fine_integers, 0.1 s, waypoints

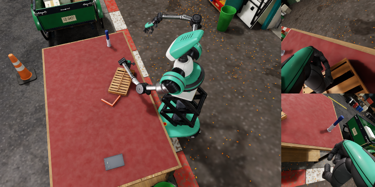R 540 -349 263, 0 0 -100, 97 26 0, 2, tips 18 34 106, 18 59 108, 6 43 74, -10 40 66, -21 39 59. L 589 -7 45, -4 5 -100, -22 97 6, 0, tips 17 -38 106, 20 -52 107, 6 -43 71, -10 -41 63, -21 -40 57. Base. Camera -162 1129 1579, 27 -49 -83, -89 -46 -2
54010,-34863,26308,-19114,-24931,-30,203,1757,3414,10642,1820,5928,10762,622,4306,7363,-994,4021,6615,-2148,3891,5919,58915,-745,4487,3387,-30838,-855,0,1741,-3826,10563,1953,-5151,10724,591,-4312,7115,-973,-4054,6324,-2115,-3972,5734,0,0,0

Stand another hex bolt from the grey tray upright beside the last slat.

54011,-34895,26289,-19115,-24933,-27,184,1765,3486,10612,1817,5932,10758,621,4310,7328,-996,4048,6530,-2144,3890,5876,58986,-752,4098,3389,-30836,-854,0,1748,-3931,10640,1957,-5102,10693,583,-4307,7204,-978,-4054,6406,-2103,-3975,5730,20,31,-7
